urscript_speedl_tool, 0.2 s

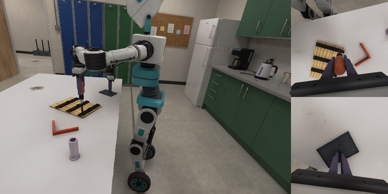R -287 563 1358, 0 100 0, -40 0 92, 10. L -375 398 903, -1 100 0, 5 0 -100, 35. Base. Camera 578, 4 40 92, 99 -11 0

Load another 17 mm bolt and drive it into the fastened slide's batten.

speedl(in_tool([0.000, 0.000, 0.000, 0.00, 0.00, 0.00]), a=5) # right
rq_move(235) # right
speedl(in_tool([0.001, 0.002, 0.001, 0.00, 0.00, 0.00]), a=5) # left
rq_move(205) # left
set_base([0.000, 0.000, 0.00])
